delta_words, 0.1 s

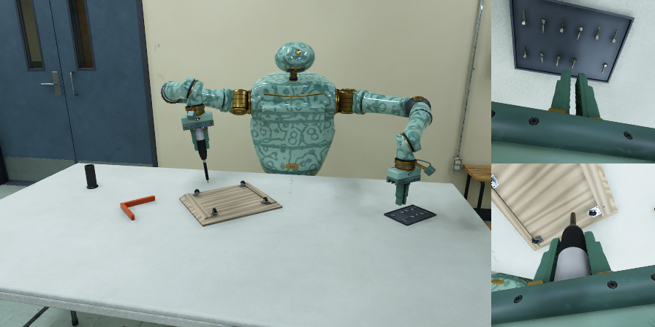R -169 357 1340, 11 99 1, -98 11 -18, 31. L 528 533 1206, -1 100 -1, -90 -1 -44, 9. Base. Camera 578, -1 30 95, 100 2 0

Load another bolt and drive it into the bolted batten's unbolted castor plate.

R left 41 down 9 away 5 tipleft 4 close 31 L right 1 down 9 near 1 ccw 1 tipright 1 open 1
